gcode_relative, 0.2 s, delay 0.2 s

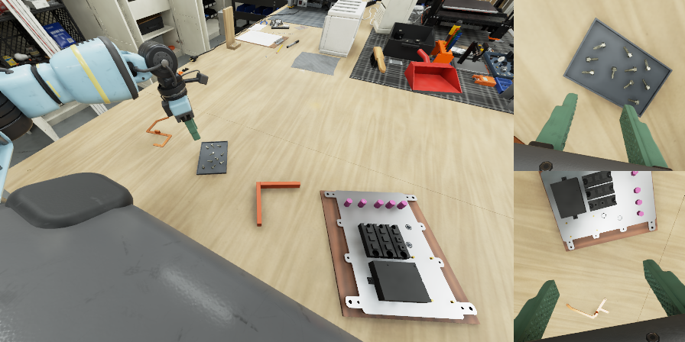R 490 -261 341, 0 0 -100, 91 42 0, 91. L 519 428 98, 4 -17 -99, -64 -76 10, 47. Base. Head 28 52. Camera 196 35 496, 54 29 -79, 47 -88 0

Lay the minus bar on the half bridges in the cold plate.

T2 G91 G1 X-0.3 Y43.6 Z0.6 A-0.6 B-1.7 C-7.2 S37.8
